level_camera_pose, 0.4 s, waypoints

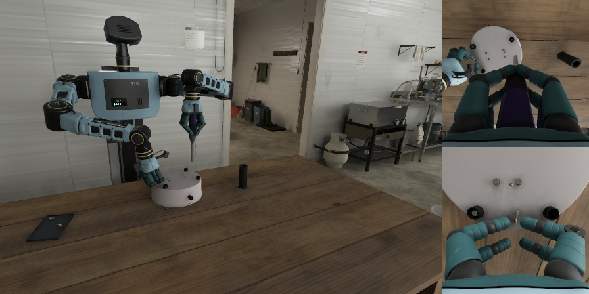R -258 471 950, 15 98 12, 60 1 -80, 12, tips 19 -14 109, 19 14 109, -19 14 109, -19 -14 109. L -114 272 1064, -1 100 -1, 89 2 45, 0, tips 19 7 128, 19 -7 128, -19 -9 129, -19 11 130. Base. Camera 1320, 1 30 95, 100 -2 0
R436618488515598512560501420012t500500500i500500500m500500500r500500500 L471568516499600499589502545000t500500500i500500500m500500500r500500500 B500500500

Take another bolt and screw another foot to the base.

R436620488516598511557500418010t500501500m500499500r500501500 Lt499490495i500519489m500521489r500476487
